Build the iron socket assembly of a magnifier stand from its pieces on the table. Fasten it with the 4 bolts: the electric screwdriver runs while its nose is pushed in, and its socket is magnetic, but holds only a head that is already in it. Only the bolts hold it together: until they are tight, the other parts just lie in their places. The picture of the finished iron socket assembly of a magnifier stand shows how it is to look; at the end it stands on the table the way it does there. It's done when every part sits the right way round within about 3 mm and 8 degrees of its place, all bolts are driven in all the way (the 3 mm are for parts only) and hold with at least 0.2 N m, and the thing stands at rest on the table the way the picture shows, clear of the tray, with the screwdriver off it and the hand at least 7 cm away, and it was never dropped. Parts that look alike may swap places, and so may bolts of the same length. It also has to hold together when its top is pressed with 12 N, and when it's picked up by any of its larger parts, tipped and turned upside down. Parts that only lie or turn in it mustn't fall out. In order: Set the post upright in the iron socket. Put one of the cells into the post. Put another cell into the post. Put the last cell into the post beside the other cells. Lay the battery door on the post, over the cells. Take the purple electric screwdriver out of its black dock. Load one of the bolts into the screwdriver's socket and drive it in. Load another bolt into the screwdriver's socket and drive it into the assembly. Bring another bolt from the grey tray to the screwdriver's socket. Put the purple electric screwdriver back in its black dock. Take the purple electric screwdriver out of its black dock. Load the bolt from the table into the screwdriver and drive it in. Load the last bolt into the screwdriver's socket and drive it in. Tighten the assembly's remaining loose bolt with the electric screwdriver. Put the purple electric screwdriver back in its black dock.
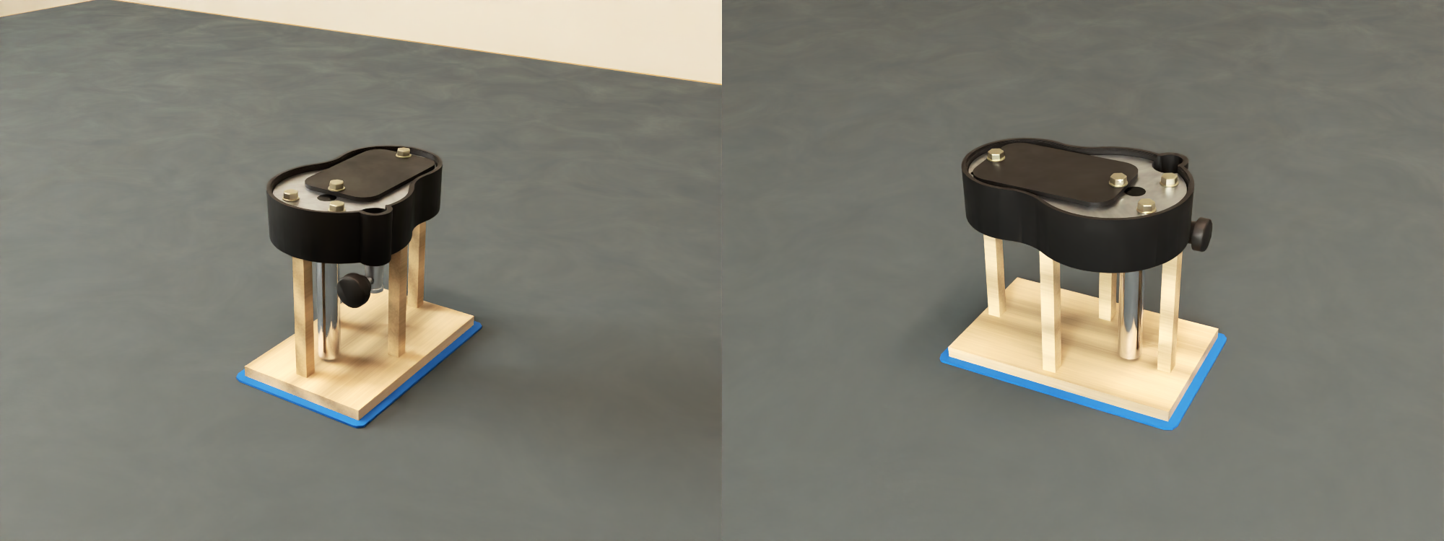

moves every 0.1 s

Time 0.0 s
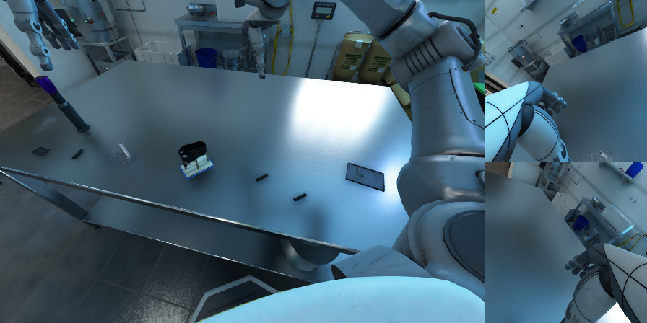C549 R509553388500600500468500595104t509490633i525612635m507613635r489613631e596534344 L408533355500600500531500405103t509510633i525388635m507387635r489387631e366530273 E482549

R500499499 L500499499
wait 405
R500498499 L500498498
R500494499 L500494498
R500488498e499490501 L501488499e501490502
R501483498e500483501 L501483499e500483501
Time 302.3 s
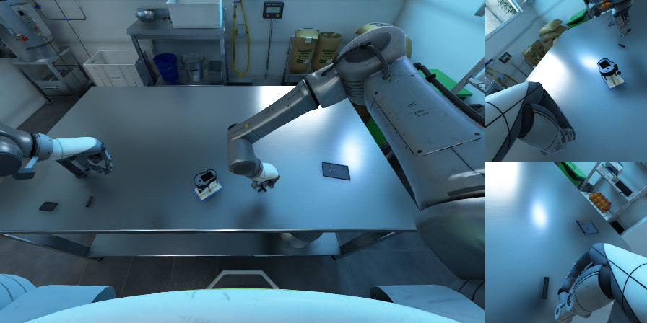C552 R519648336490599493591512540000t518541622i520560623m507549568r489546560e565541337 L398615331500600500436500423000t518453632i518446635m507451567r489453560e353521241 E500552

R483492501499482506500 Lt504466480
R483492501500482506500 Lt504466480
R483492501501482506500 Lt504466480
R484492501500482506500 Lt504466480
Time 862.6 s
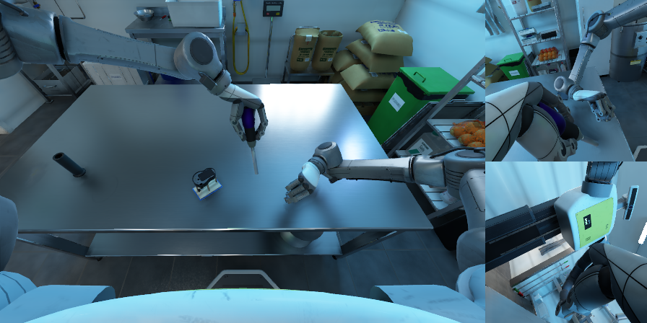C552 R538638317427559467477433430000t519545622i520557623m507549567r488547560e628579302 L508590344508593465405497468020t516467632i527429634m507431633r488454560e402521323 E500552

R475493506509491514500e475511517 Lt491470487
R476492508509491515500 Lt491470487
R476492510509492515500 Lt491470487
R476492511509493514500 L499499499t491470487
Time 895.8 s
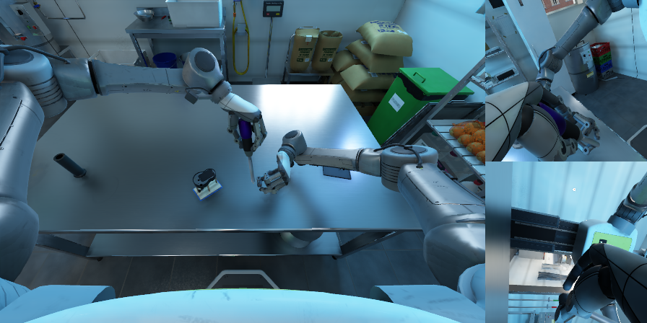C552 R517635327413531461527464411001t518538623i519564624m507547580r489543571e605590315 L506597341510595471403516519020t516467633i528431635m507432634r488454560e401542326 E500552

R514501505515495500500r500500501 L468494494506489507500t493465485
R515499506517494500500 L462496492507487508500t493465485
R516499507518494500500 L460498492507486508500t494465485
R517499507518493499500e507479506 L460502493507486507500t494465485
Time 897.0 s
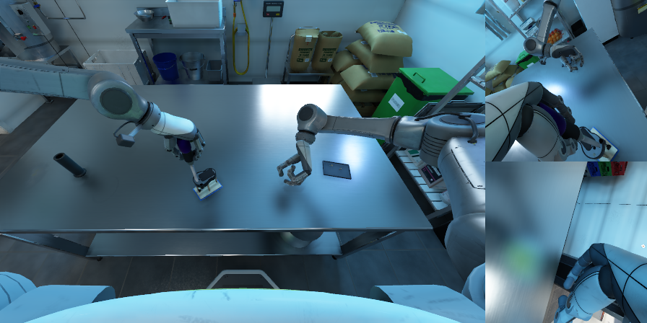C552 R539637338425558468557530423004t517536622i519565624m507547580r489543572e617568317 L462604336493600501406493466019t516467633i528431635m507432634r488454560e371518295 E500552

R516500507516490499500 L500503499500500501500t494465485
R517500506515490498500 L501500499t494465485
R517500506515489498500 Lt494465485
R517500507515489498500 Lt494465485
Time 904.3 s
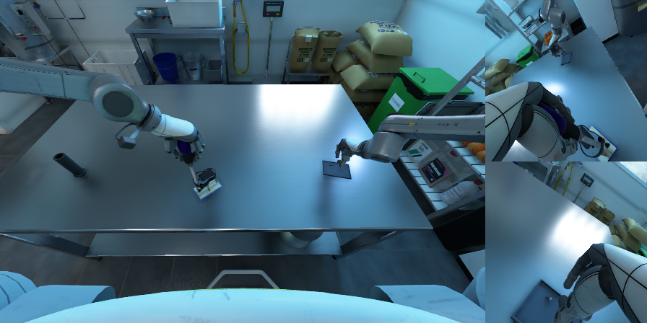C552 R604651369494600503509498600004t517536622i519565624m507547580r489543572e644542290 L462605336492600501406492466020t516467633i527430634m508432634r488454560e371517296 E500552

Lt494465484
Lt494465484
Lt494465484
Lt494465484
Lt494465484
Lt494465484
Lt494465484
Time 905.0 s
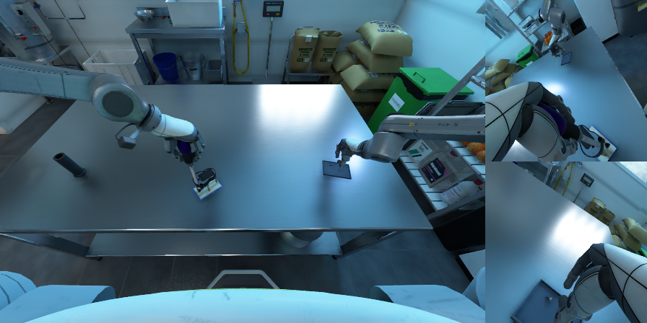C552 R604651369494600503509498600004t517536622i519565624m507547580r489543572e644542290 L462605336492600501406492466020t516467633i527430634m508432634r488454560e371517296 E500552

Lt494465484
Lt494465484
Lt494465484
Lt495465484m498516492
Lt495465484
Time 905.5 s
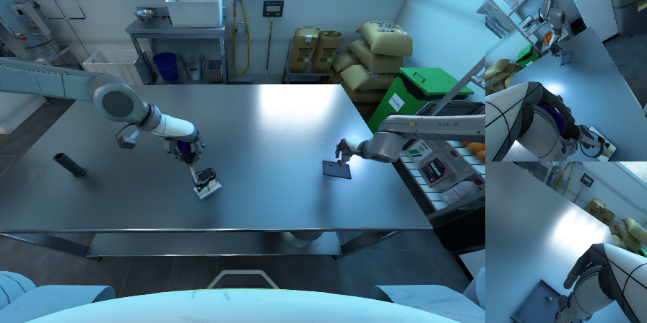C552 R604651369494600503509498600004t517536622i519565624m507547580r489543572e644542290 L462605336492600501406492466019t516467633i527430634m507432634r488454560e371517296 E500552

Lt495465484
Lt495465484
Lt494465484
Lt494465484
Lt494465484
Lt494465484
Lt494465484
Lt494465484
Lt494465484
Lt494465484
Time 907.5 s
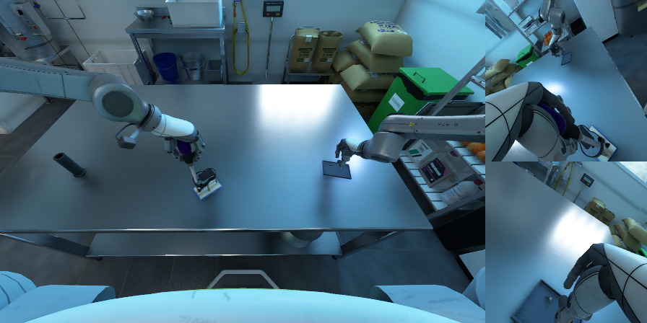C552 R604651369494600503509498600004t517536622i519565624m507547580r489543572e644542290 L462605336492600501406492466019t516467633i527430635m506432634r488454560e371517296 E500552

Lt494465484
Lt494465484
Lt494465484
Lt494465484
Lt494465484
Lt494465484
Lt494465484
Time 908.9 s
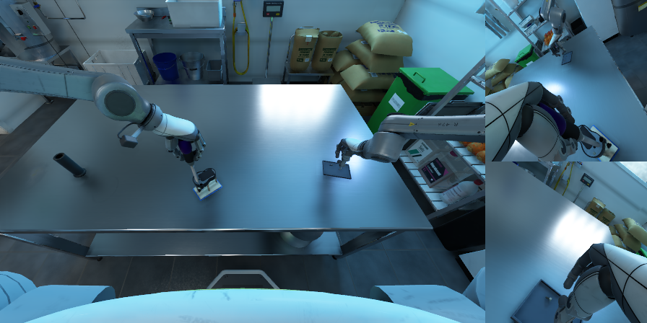C552 R604651369494600503509498600004t517536622i519565624m507547580r489543572e644542290 L462606337492600500406492466019t516467633i527430635m506432634r488454560e372517296 E500552

L500503499t494465484
L500503498t494465484
L500503498t494465484
L500502498t494465484
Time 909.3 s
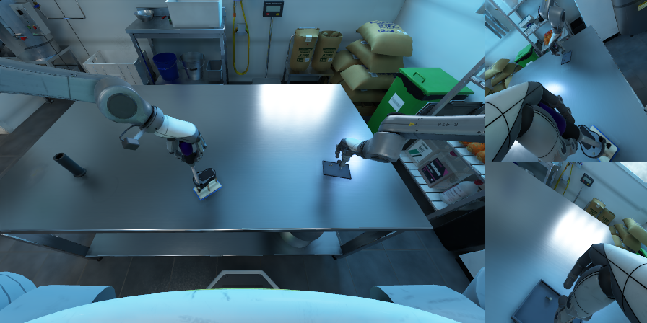C552 R604651369494600503509498600004t517536622i519565624m507547580r489543572e644542291 L462607337492600501406492466019t516467633i527430634m506432634r488454560e372518297 E500552

Lt494465484
L499502499t494465484
Lt494465484
Lt494465484
Lt494465484
Lt494465484
L499500499t494465484
L499499499t494465484
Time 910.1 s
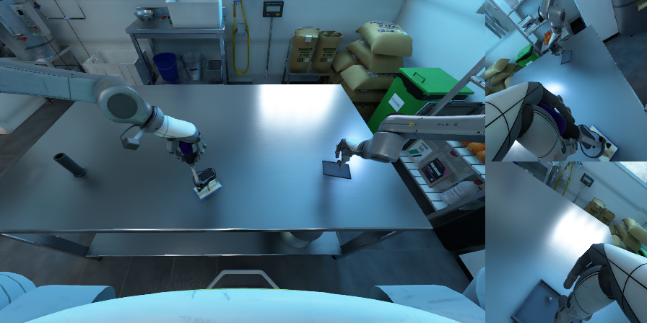C552 R604651369494600503509498600004t517536622i519565624m507547580r489543572e643542291 L462607338492600501406492466019t516467633i527430634m506432634r488454560e372518297 E500552

L499499498t494465484
L500500497t494465484
L500500499t494465484
L500500500t494465484
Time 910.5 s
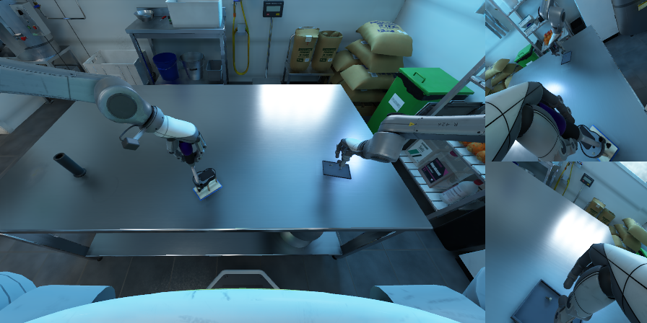C552 R604651369494600503509498600004t517536622i519565624m507547580r489543572e644542291 L462607338492600501406492466019t516467633i527430634m506432634r488454560e372518297 E500552

L499500499t494465484
L498500497t494465484
L500500498t494465484
L501500500t494465484
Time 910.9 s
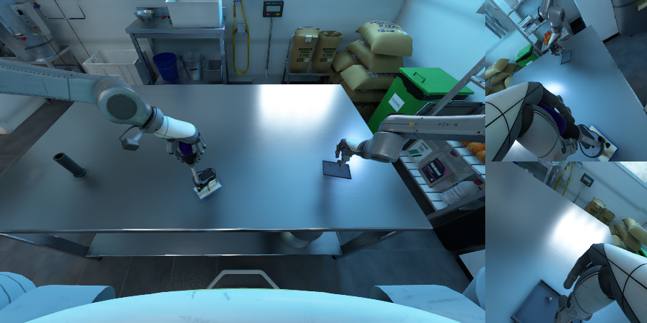C552 R604651369494600503509498600004t517536622i519565624m507547580r489543572e644542291 L462608337492600500406492466019t516467633i527430634m506432634r488454560e372518297 E500552

L500499500t494465484
L498499498t494465484
L499500498t494465484
Lt494465484
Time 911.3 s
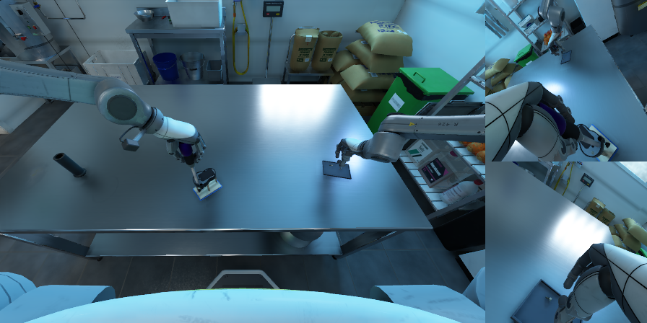C552 R604650369494600503509498600004t517536622i519565624m507547580r489543572e644542290 L462608337492600500406492466019t516467633i527430635m506432634r488454560e372518297 E500552

L500500499t494465484
Lt494465484i496520493
Lt494465484
Lt494465484
Lt494465484
Lt494465484
Lt494465484
Lt494465484
Lt494465484
Lt494465484
Lt494465484
Lt494465484
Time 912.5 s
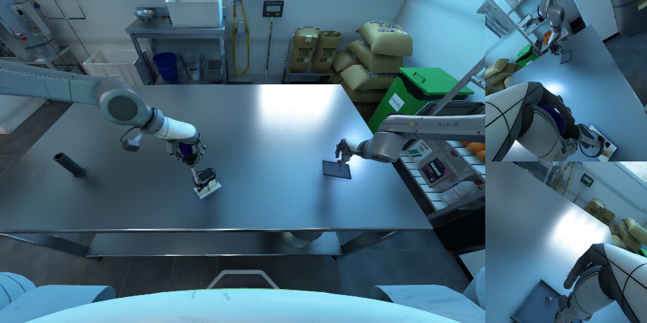C552 R604651369494600503509498600004t517536622i519565624m507547580r489543572e644542290 L462609337492600500406492466019t516467633i527430635m506432634r488454560e372518297 E500552

Lt494465484
Lt494465484
Lt494464484
Lt494464484
Lt494465484
Lt494465484
Lt494464484
Lt494464484
Lt494464484
Lt494464484
Lt494464484
Lt494464484
Lt494464484
Lt494464484
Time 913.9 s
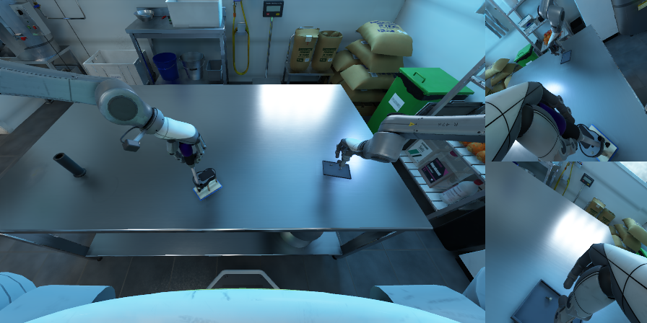C552 R604651369494600503509498600004t517536622i519565624m507547580r489543572e644542290 L462609337492600500406492466019t516467633i527430635m506432634r488454560e372518297 E500552

Lt494464484
Lt493464484
Lt493464484
Lt493464484
Lt493464484
Lt493464484
Lt493464484i495520492
Lt493464484
Lt493464484
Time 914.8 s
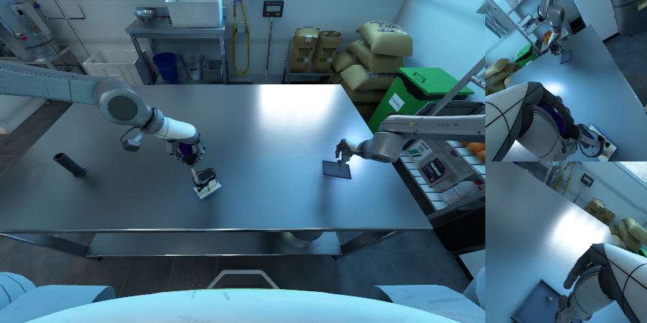C552 R604651369494600503509498600004t517536622i519565624m507547580r489543572e644542290 L462609337492600500406492466019t516467633i526430635m506432634r488454560e372518297 E500552

Lt493464484
Lt493464484
Lt493464484
Lt493464484
Lt493464484
Lt493464484
Lt493464484
Lt493464484
Lt493464484
Lt493464484
Lt493464484
Lt493464483
Lt493464483
Lt493464483
Lt493464484
Lt493464484
Lt493464483
Lt493464483
Lt493464483
Lt493464483
Lt493464483
Lt493464483
Lt493464484
Lt493464484
Lt493464483
Lt493464483
Lt493464483
Lt493464484
Lt493464484
Lt493464484
Lt493464484
Lt493464484
Lt493464484
Lt493464484
Lt493464484
Lt493464484
Lt493464484
Lt493464484
Lt493464484
Lt493464484
Lt493464484
Lt493464484
Lt493464484
Lt493464484
Lt493464484
Lt493464484
Lt493464484
Lt493464484i498520493
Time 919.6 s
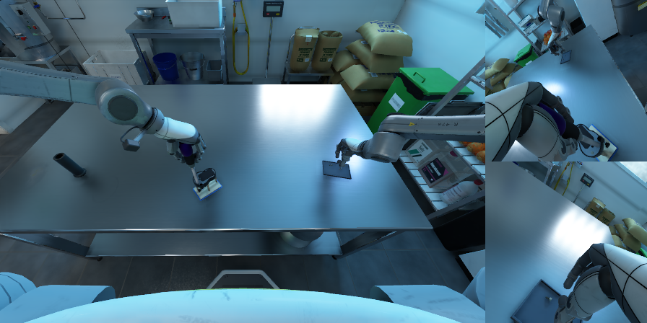C552 R604651369494600503509498600004t517536622i519565624m507547580r489543572e644542290 L462609337492600500406492466020t516467633i525430635m506432634r488454560e372519297 E500552

Lt493464484
Lt493464484
Lt493464484
Lt493464484
Lt493464484
Lt493464484
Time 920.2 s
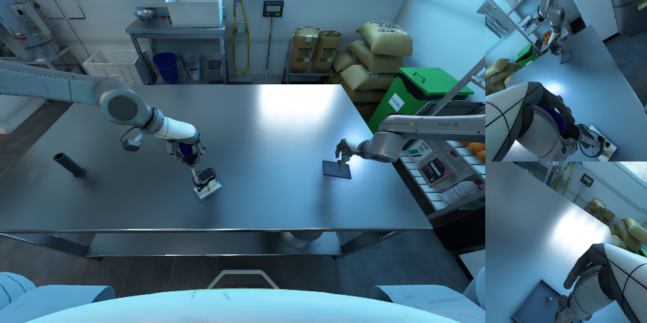C552 R604651369494600503509498600004t517536622i519565624m507547580r489543572e644542290 L462609337492600500406492466019t516467633i527430635m506432634r488454560e372518297 E500552

Lt493464484
Lt493464484
Lt493464484
Lt493464484
Lt493464484
Lt493464484
Lt493464484
Lt493464484
Lt493464484
Lt493464484
Lt493464484
Lt493464484
Lt493464484
Lt493464484
Lt493464484
Lt493464484
Lt493464484
Lt493464484
Lt493464484
Lt493464484
Lt493464484
Lt493464484
Lt493464484
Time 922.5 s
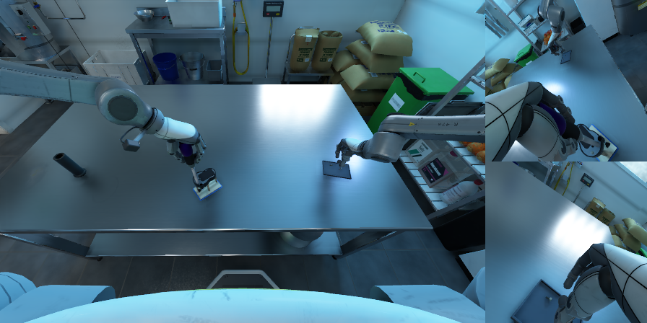C552 R604651369494600503509498600004t517536622i519565624m507547580r489543572e644542290 L462609337492600500406492466019t516467633i527430635m506432634r488454560e372518297 E500552

Lt493464484
Lt493464484
Lt493464484
Lt493464484
Lt493464484
Lt493464484
Lt493464484m500515493
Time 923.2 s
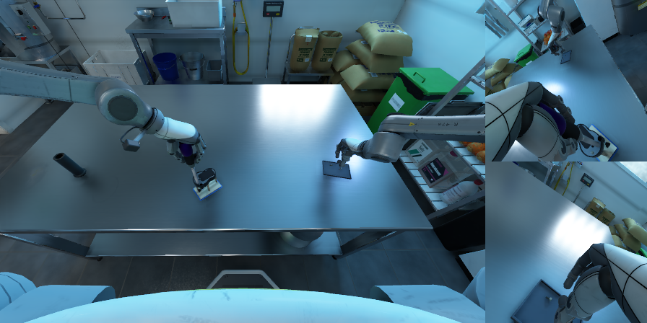C552 R604651369494600503509498600004t517536622i519565624m507547580r489543572e644542290 L462609337492600500406492466019t516467633i527430635m506432634r488454560e372518297 E500552

Lt493464484
Lt493464484
Lt493464484
Lt493464484
Lt493464484
Lt493464484
Lt493464484
Lt493464484
Lt493464484
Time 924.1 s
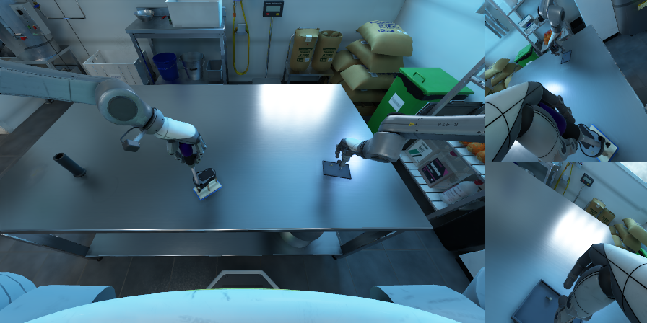C552 R604651369494600503509498600004t517536622i519565624m507547580r489543572e644542290 L462608337492600501406492466019t516467633i528430635m507432634r488454560e372518297 E500552

Lt493464484
Lt493464484
Lt493464484
Lt493464484
Lt493464484i495520492
Lt493464484
Lt493464484
Lt493464484
Lt493464484
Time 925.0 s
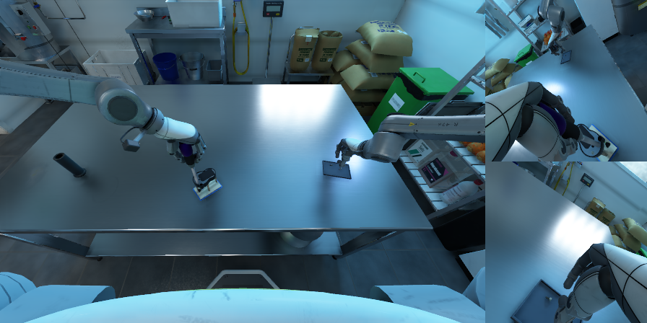C552 R604651369494600503509498600004t517536622i519565624m507547580r489543572e644542290 L462609337492600501406492466020t516467633i527430635m507432634r488454560e372518297 E500552

Lt493464484
Lt493464484
Lt493464484
Lt493464484
Lt493464484
Lt493464484
Lt493464484
Lt493464484
Lt493464484
Lt493464484
Lt493464484
Lt493464484
Lt493464484
Lt493464484
Lt493464484
Lt493464484
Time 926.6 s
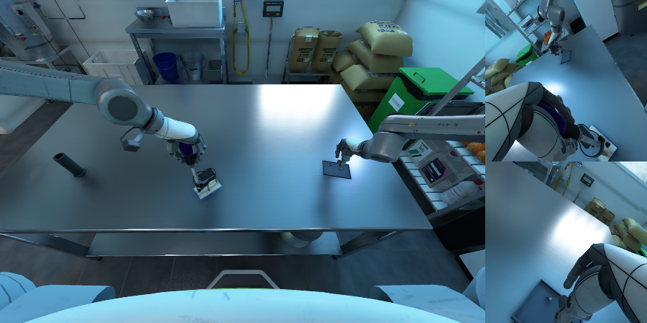C552 R604651369494600503509498600004t517536622i519565624m507547580r489543572e644542290 L462609337492600501406492466020t516467633i527430635m507432634r488454560e372518297 E500552

Lt493464484
Lt493464484
Lt493464484
Lt493464484
Lt493464484
Lt493464484
Lt493464484
Lt493464484
Lt493464484
Lt493464484
Lt493464484
Lt493464484
Lt493464484
Lt493464484
Lt493464484
Lt493464484
Lt493464484
L500499499t493464484
L500501499t493464484
L500502499t493464484
L500504499t493464484
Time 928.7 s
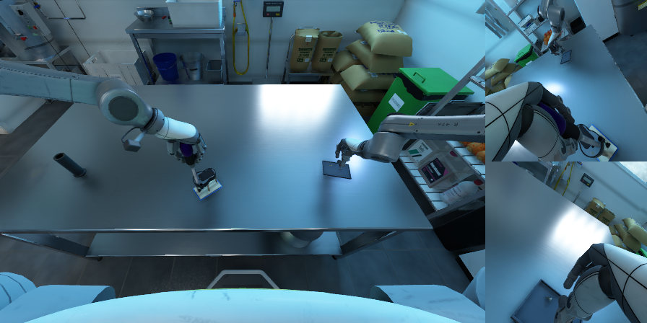C552 R604651369494600503509498600004t517536622i519565624m507547580r489543572e644542291 L462609338492600501406492466019t516467633i527430635m507432634r488454560e372519298 E500552

L500505499t493464484
L500505499t493464484
L499505499t493464484i496520493
Lt493464484
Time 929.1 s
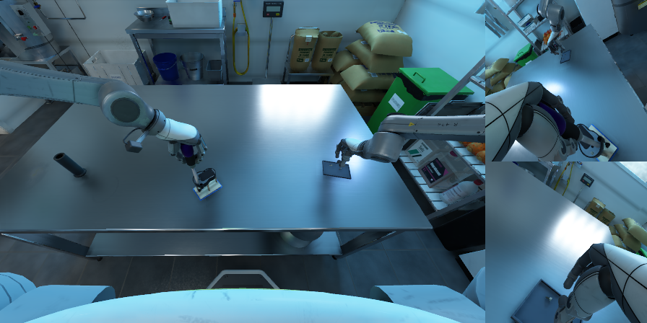C552 R604651369494600503509498600004t517536622i519565624m507547580r489543572e643542291 L462610338491600500406492466019t516467633i526430635m507432634r488454560e373519299 E500552

Lt493464483
Lt493464484
L499504499t493464484
Lt493464484
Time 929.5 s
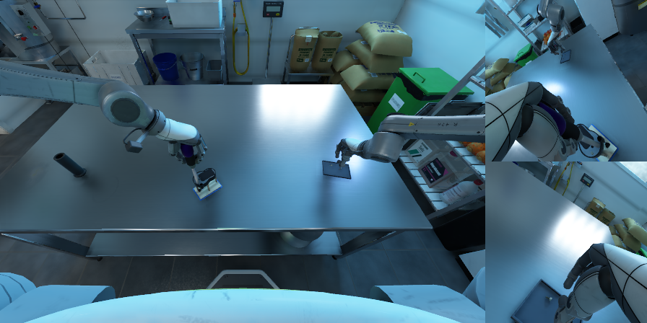C552 R604651369494600503509498600004t517536622i519565624m507547580r489543572e643542291 L462610338491600500406492466020t516467633i526430635m507433634r488454560e373519299 E500552

Lt493464483
Lt493463483
L499504499t493463483
Lt493463484
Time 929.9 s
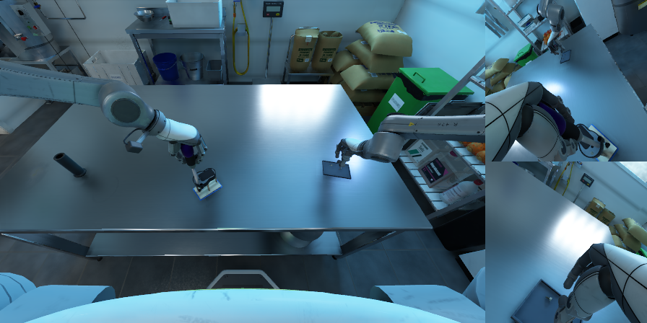C552 R604651369494600503509498600004t517536622i519565624m507547580r489543572e643542291 L462610338491600500406492466020t516468633i526431635m507433634r488454560e373519299 E500552

Lt493463483
Lt493463483
L498504499t493463483
Lt493463483
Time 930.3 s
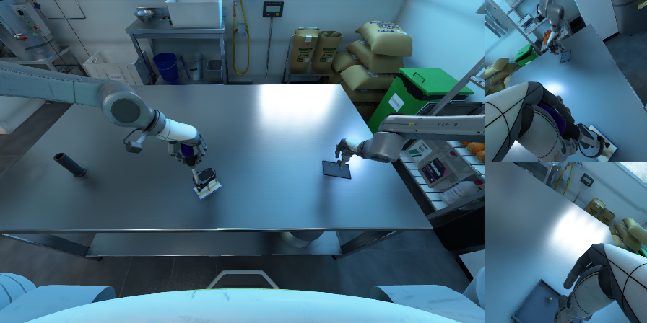C552 R604651369494600503509498600004t517536622i519565624m507547580r489543572e643542291 L462610338492600500406492466020t516467633i526430635m507433634r488454560e373519299 E500552

Lt493463483
Lt493463483
Lt493463483
L499504499t493463483
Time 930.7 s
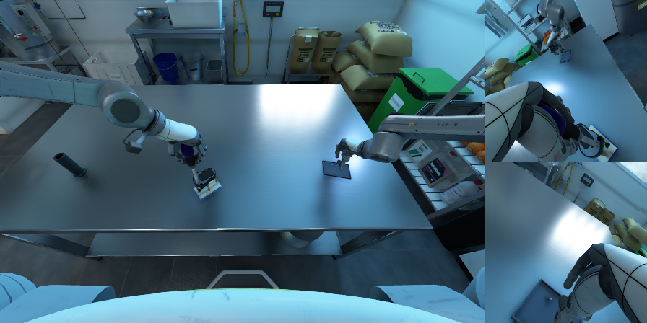C552 R604651369494600503509498600004t517536622i519565624m507547580r489543572e643542291 L462610338492600500406492466020t516467633i526430635m507433634r488454560e373519299 E500552

Lt493463483
Lt493463483i497519493
Lt493463483
Lt493463483
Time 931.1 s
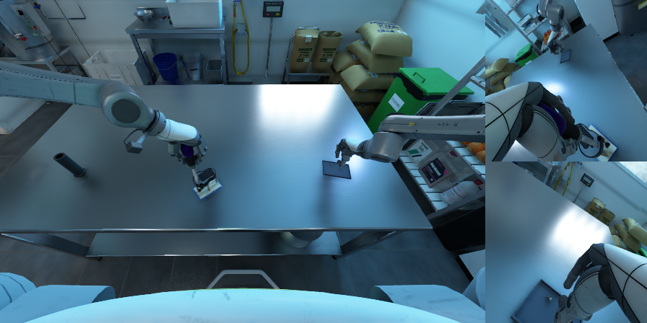C552 R604651369494600503509498600004t517536622i519565624m507547580r489543572e643542291 L462610338492600500406492466019t516467633i527431635m507433634r488454560e373519299 E500552

Lt493463483
Lt493463483
L499504498t493463483
Lt493464484
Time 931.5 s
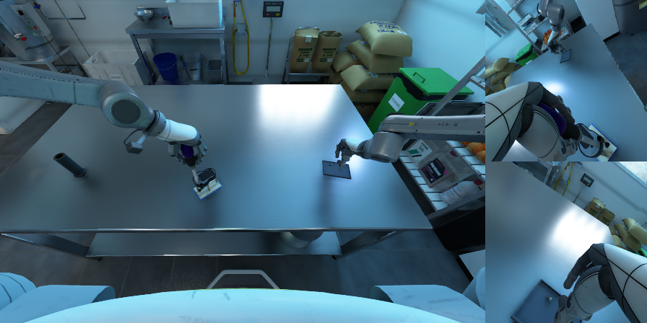C552 R604651369494600503509498600004t517536622i519565624m507547580r489543572e643542291 L462611338492600501406492466019t516468633i527431635m507433634r488454560e373519299 E500552

Lt493463483
Lt493463483
Lt493463483
Lt493463483
Lt493463483
Lt493463483
Lt493463483
Lt493463483
Lt493463483
Lt493463483
Lt493463483
Lt493463483m499514493
Lt493463483
Lt493463483
Lt493463483
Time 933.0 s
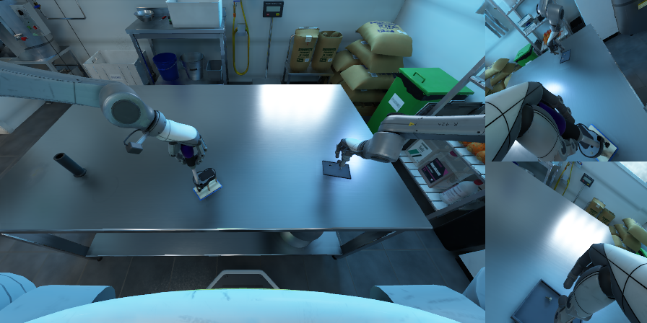C552 R604651369494600503509498600004t517536622i519565624m507547580r489543572e643542291 L462611338492600501406492466019t516468633i527431635m507433634r488454560e373519299 E500552

Lt493463483
Lt493463483
Lt493463483
Lt493463483
Lt493463483
Lt493463483
Lt493463483
Lt493463483
Lt493463483
Lt493463483
Lt493463483
Lt493463483
Lt493463483
Lt493463483
Lt493463483
Lt493463483
Lt493463483
Lt493463483
Lt493463483
Lt493463483
Lt493463483
Lt493463483
Lt493463483
Lt493463483
Lt493463483
Lt493463483
Lt493463483
Lt493463483
Lt493463483
Lt493463483
Lt493463483
Lt493463483
Lt493463483
Lt493463483
Lt493463483
Lt493463483
Lt493463483
Lt493463483i496520493
Lt493463483
Lt493463483
Lt493463483
Lt493463483
Lt493463483
Lt493463483
Lt493463483
Lt493463483
Lt493463483
Lt493463483
Lt493463483
Lt493463483m500514494
Lt494463483
Lt494463483
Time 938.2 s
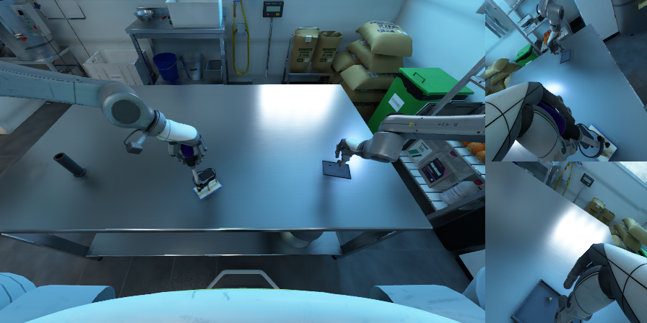C552 R604651369494600503509498600004t517536622i519565624m507547580r489543572e643542291 L462611338492600501406492466019t516468633i527431635m508433634r488454560e373519299 E500552

Lt494463483m499513494
Lt494463483
Lt494463483
Lt494463483
Lt494463483
Lt494463483
Lt494463483
Lt494463483
Lt494463483
Lt494463483
Lt494463483
Lt494463483
Lt494463483
Lt494463483
Lt494463483i495520492
Lt494463483
Lt494463483
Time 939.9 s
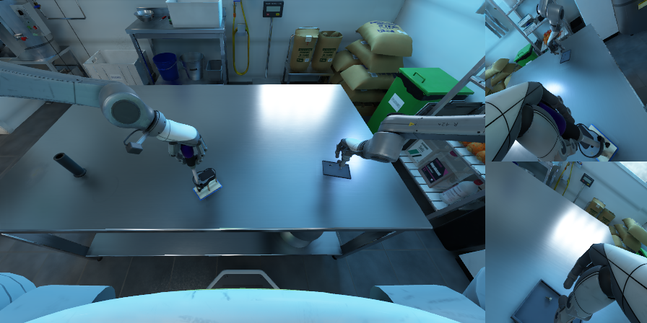C552 R604651369494600503509498600004t517536622i519565624m507547580r489543572e643542291 L462611338492600501406492466020t516468633i526431635m508433634r488454560e373519299 E500552

Lt494463483
Lt494463483
Lt494463483
Lt494463483
Lt494463483
Lt494463483
Lt494463483
Lt494463483
Lt494463483i497520493
Lt494463483
Lt494463483
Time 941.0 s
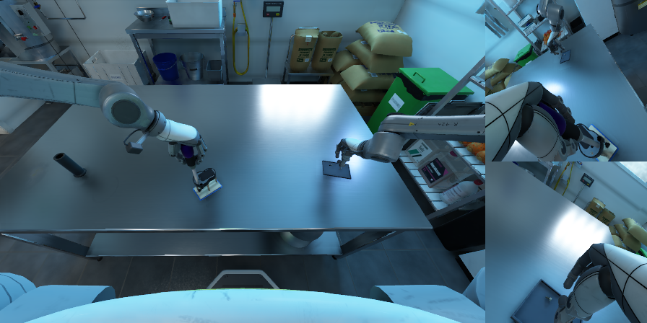C552 R604651369494600503509498600004t517536622i519565624m507547580r489543572e643542291 L462611338492600501406492466020t516468633i527431635m508433634r488454560e373519299 E500552

Lt494463483
Lt494463483
Lt494463483
Lt494463483
Lt494463483
Lt495463483
Lt495463483
Lt495463483
Lt495463483
Lt495463483
Lt495463483
Lt495463483
Lt495463483
Lt495463483
Lt495463483
Lt495463483
Lt495463483
Lt495463483
Lt495463483
Lt495463483
Lt495463483
Lt495463483
Lt495463483
Lt495463483i495520492
Lt495463483
Lt495463483
